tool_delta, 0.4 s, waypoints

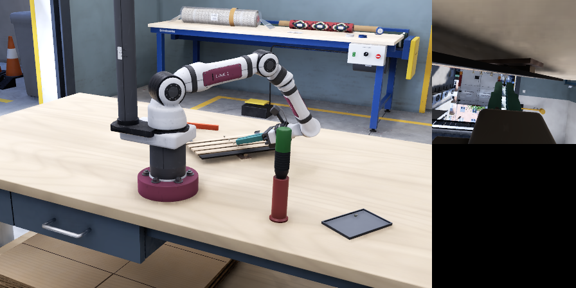R 93 554 1679, -87 32 38, -39 4 -92, 6. Camera 600, 1 32 95, 100 -2 0

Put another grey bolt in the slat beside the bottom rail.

R501501501500500489494
